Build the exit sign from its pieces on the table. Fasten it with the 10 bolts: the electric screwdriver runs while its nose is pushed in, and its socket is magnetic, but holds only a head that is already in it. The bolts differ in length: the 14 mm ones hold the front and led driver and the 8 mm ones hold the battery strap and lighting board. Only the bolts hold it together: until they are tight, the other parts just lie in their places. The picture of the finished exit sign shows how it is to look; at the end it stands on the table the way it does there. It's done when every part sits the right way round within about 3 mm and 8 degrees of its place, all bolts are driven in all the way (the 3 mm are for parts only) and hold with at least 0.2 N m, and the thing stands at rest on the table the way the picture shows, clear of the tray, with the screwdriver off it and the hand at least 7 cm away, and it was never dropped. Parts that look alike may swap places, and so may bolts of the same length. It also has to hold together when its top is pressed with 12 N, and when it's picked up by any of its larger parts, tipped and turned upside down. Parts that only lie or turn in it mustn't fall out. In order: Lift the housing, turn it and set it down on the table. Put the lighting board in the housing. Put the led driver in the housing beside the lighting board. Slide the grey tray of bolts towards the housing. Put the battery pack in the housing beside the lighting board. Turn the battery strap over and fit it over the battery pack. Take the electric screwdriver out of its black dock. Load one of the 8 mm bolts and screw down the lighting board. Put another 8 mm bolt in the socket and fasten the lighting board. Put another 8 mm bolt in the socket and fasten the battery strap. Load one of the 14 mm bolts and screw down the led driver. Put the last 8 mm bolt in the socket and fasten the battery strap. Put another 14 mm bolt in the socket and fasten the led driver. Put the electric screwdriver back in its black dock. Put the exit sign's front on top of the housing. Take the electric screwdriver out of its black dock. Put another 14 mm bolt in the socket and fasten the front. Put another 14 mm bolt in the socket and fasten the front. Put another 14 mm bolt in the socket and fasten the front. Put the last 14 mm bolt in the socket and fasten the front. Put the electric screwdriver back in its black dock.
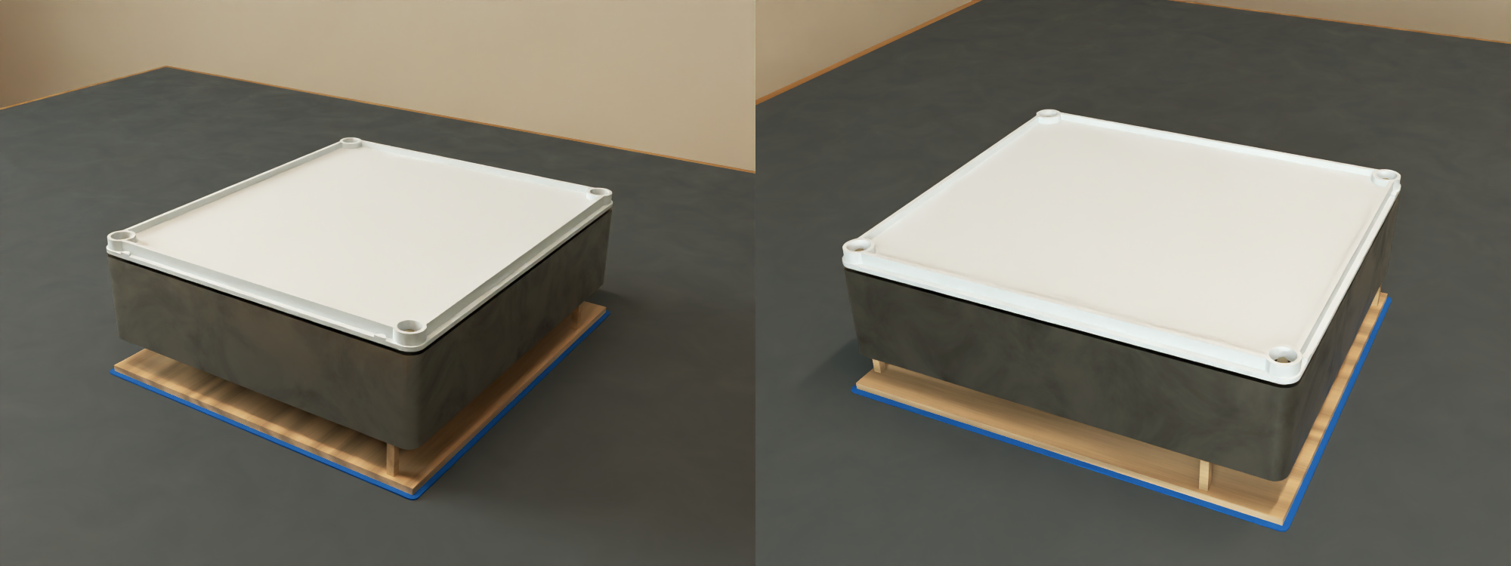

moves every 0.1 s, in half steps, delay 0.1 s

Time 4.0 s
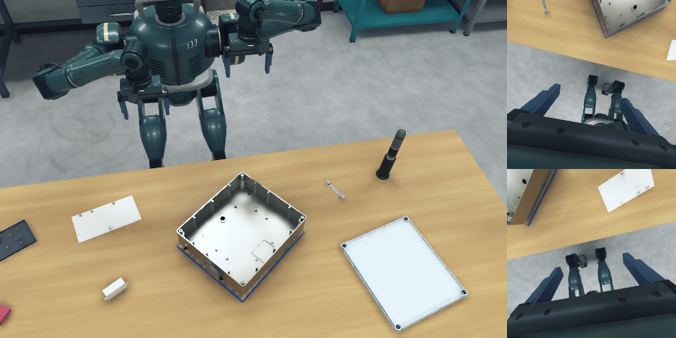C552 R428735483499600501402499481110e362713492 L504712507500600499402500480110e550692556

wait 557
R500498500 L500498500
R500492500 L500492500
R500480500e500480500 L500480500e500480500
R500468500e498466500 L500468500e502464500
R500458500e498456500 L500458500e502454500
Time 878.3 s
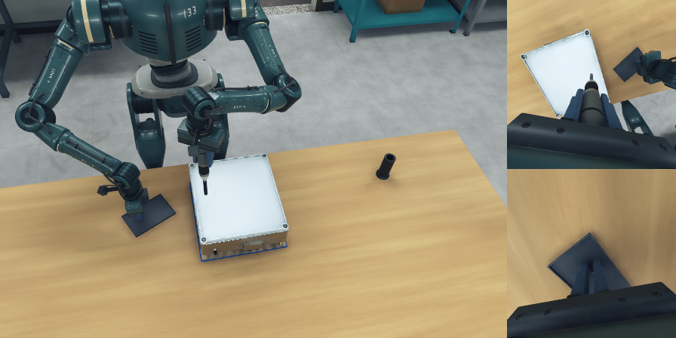C552 R418804437501600501476499597009e354724467 L474731434500600499406500533030e528705478

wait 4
R500504500500500500491
hold
hold
hold
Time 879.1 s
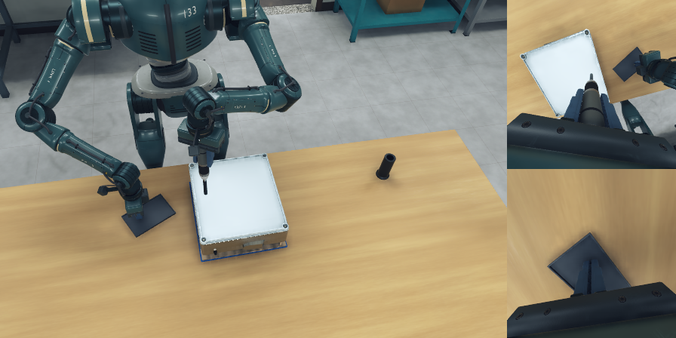C552 R418804437501600501476500597003e354724467 L474730434500600499406500533030e528705478

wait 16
R498502500
R498490502
R500472500500500498500
R508454497497502488500
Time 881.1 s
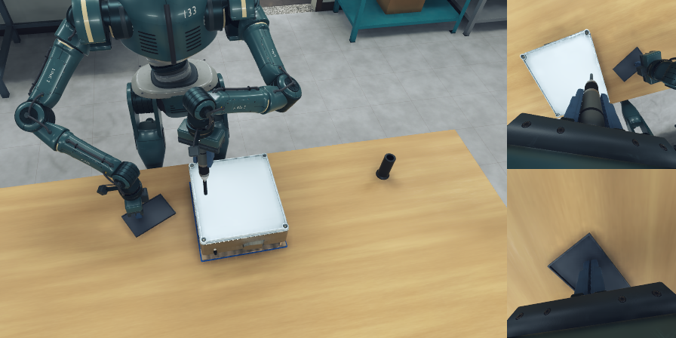C552 R418803437501600501476499597002e354724467 L474731434500600499406500533030e528705478

R517448494496506476500
R533458491498512454500
R545468488498516436500e446494537 L496498500
R549470487497518427500 L484500497500504500500e497484494
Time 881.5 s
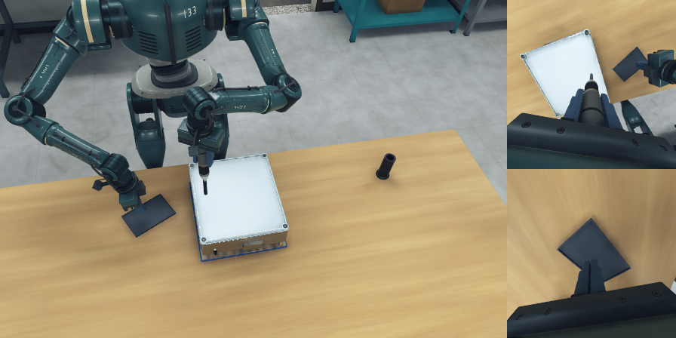C552 R423793436525597498483506598002e347721470 L474731434500600499406500533030e528705478

R550466485497518423500 L469500493500508500500e489470487
R547464486501518422500 L453498486500512500500e476458480
R543464486503516422500 L438498480500516500500e462450474
R542464486503514426500 L426498479500518500500e450448473
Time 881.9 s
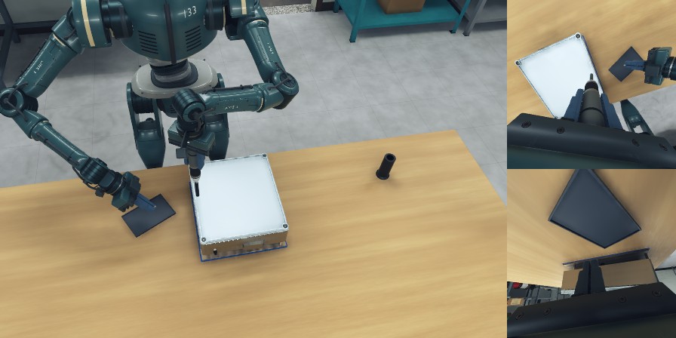C552 R433786433571570492501511599002e338723479 L466731432500600499408500539030e525700476

R540464486505512428500 L419496480498518500500e440450476
R535466487506510432500 L419494480498518500500
R529468489506508438500 L425494481500518502500
R523476494502506454500 L445508485500514502500
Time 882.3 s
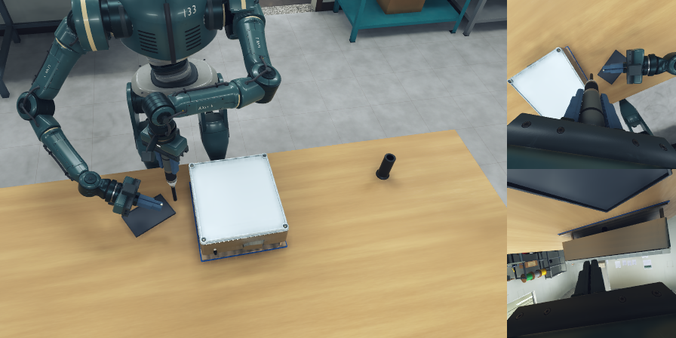C552 R441779430595527487513503599002e343736491 L449730428500600499414500551030e513690471

R514484495501502468500 L467518489498510500500
R508492499501500484500 L486516495
hold
hold
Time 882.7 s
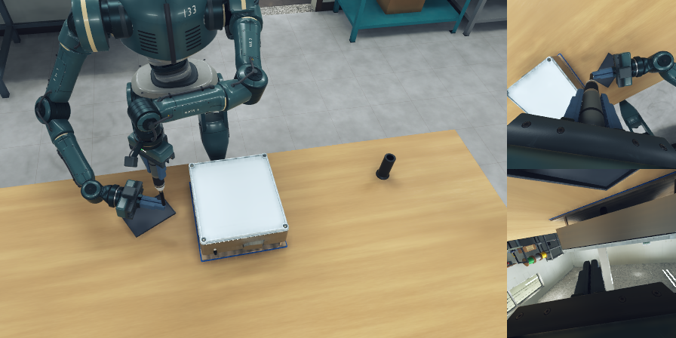C552 R444776429599508486515500599002e351745496 L443733426500600499417501556030e504690470

R500500500500500500500
hold
hold
L500498500
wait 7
L500498502
L499500508
L499502512e508498501
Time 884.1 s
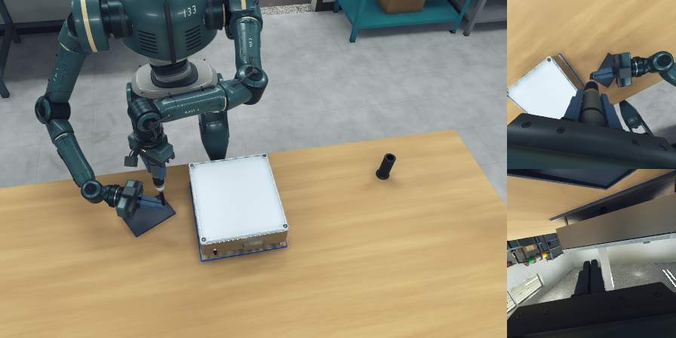C552 R444776429599508485515499599002e351745496 L443733426500600499417501556030e504690470

L497504512
L497504510
L499502506502500500500
hold
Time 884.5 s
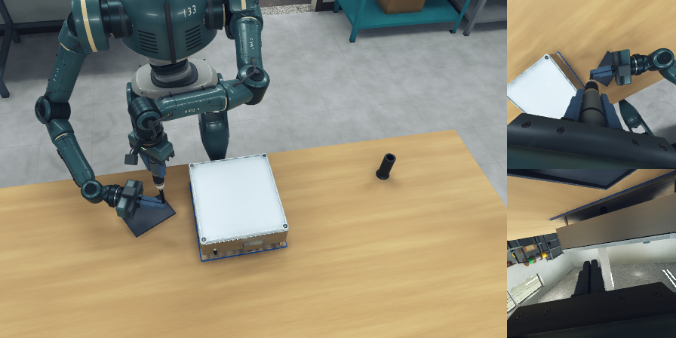C552 R444776429599508485515499599002e351745496 L443734428500600499417500556030e505691470

hold
L498498500
hold
hold
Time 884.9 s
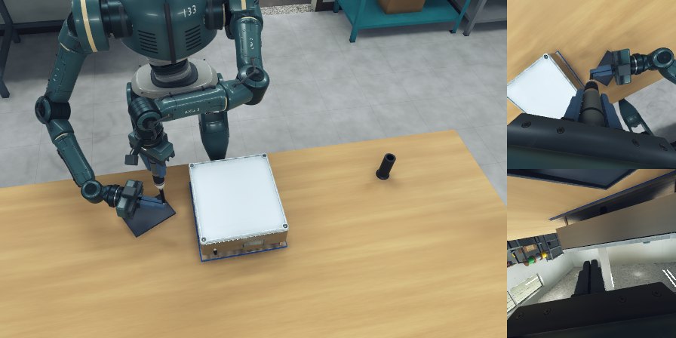C552 R444776429599508485515499599002e351745496 L443734428500600499417500556030e505691470

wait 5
L502498498
L502500498
L500506500
L500508502500480500500
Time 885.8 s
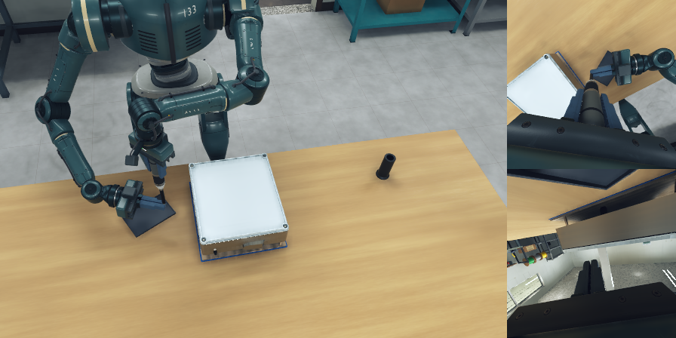C552 R444776429599508485515499599002e351745496 L443735428500600499417500556030e505691470

L500504502500442500500
R502496500 L502500500500414500500
L500500500500406500500e502506500
Re500506504 L500500500500406500500
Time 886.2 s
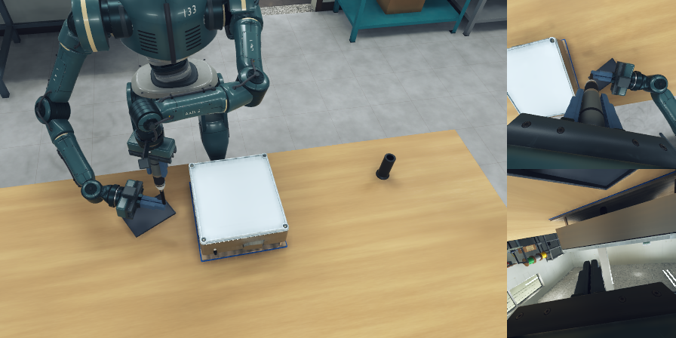C552 R444776429599508486515499599001e351745496 L443735428500600499401500515030e505693470

L498498500500406500500
L500498500498404502500
L500502500498404502500
L500500498500404502500
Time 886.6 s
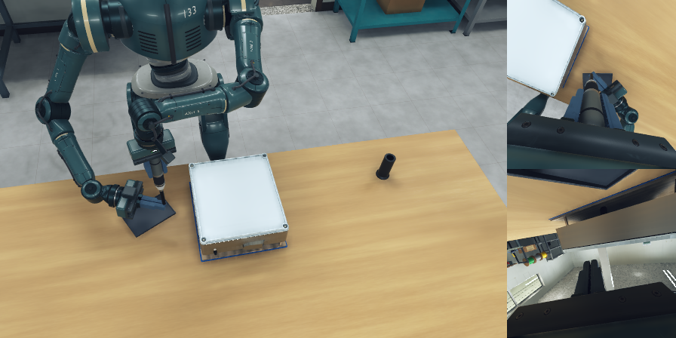C552 R444776429599508485515499599002e351745496 L444736428500600498415499448030e505693470

L498500498500404500500
L498500500498426502500
L500500500498464502500
L500500498498490502500
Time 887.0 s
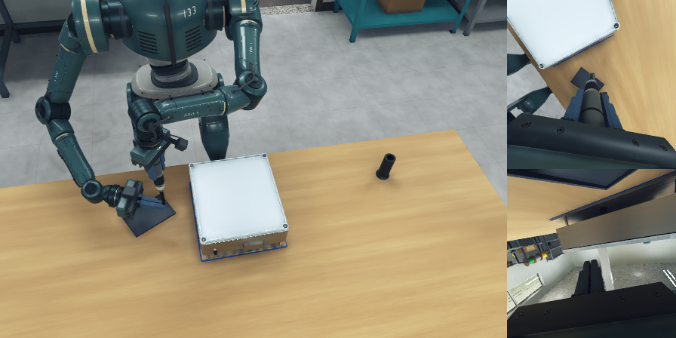C552 R444776429599508485515499599001e351746496 L444736429501600499458500409030e504696471

hold
hold
hold
L500498500
hold
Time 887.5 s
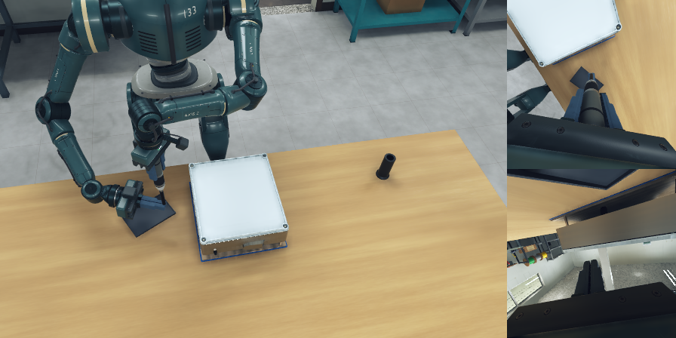C552 R444776429599508485515499599001e351746496 L444736428501600499459500409030e504696471

hold
hold
hold
hold
hold
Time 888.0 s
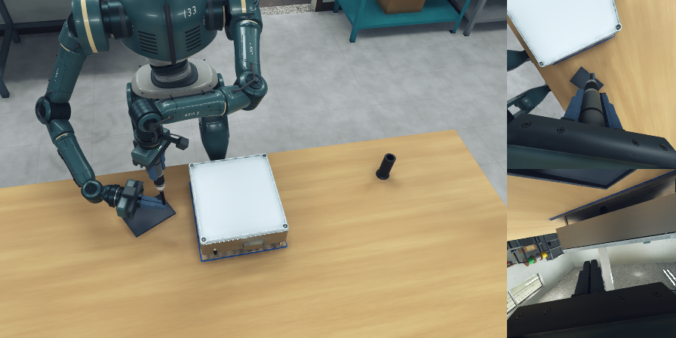C552 R444776429599508485515499599002e351746496 L444736429501600499459500409030e504696471

hold
R500500500500500500514
R500500500500500500508
hold
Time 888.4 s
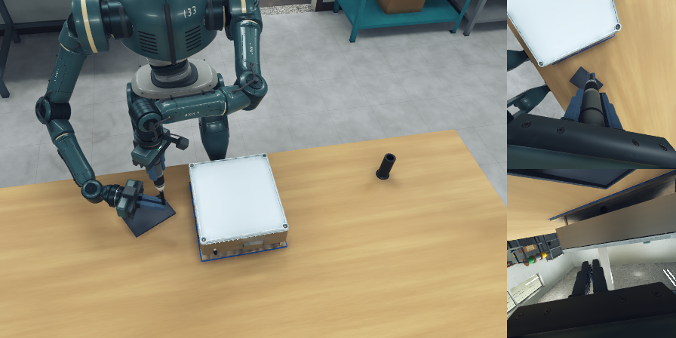C552 R444776429599508485515499599010e351746496 L444736428500600498459499409030e504696471

hold
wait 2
R492500503 L502492502500502500500
R473498506498500502500 L508480505500504500500e510482497
R461490512489496509500 L521474514500512500500e532470499
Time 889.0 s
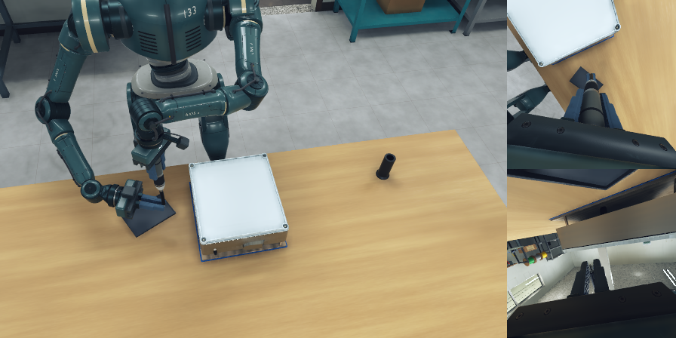C552 R443776429599508485515499599010e351745496 L444735428500600498459499409030e504696471

R458480520470492525500 L545482532500526500500e562476506
R462470525452486542500 L564492548500536500500e587480512
R465466529443482549500 L575498555500540500500
R469462527441476551500 L579498558502542498500e592496529
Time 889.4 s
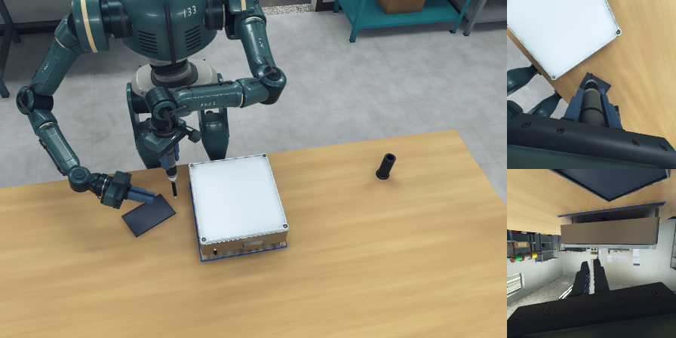C552 R435772433597523488507521597010e339738498 L452732434500600498444498417030e516692472

R470458525441470553500 L577494557502544498500
R469462527443466551500 L579498558502542500500e587480540
R467464529447462551500 L579500556502542500500
R465462529451456552500 L579498554500544500500e582486552
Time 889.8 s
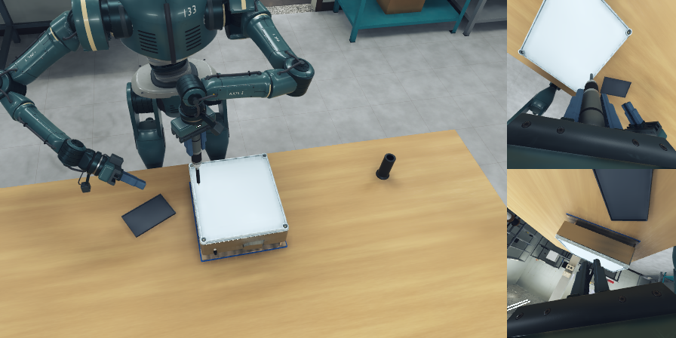C552 R428764439584553490474557578010e327719493 L468732446500600498421499438030e536690479

R463462529455452550500 L579498556500544500500
R461460529459448550500 L579498554500542500500
R461456527463444549500 L577500553502542498500
R463456529467440549500 L576498551502544498500
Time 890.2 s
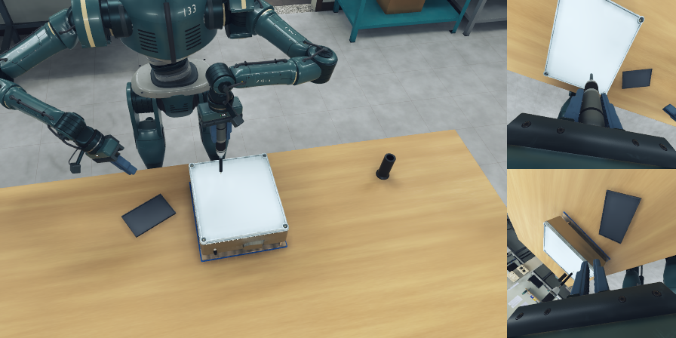C552 R419755445559580493426558535010e323708489 L487732459499600498405498469030e553689491

R463456531473436548500 L576496551502544498500
R463456531479432548500 L577496553500542500500
R461454530486430547500 L577498553500542500500
R463456531490432545500 L577500553500542500500
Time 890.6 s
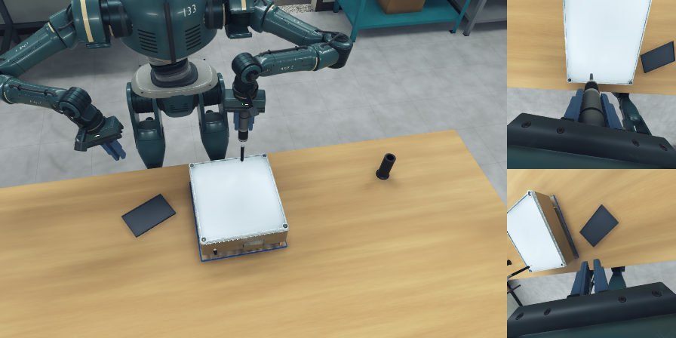C552 R411745451530595497406529485010e325704482 L503731470499600498400499501030e566688508

R465460529494432544500 L575502555502540498500
R472478523499442536500 L564506548502534498500
R483510514500462524500 L543518532500524500500
R493528507501482512500 L522520518500514500500
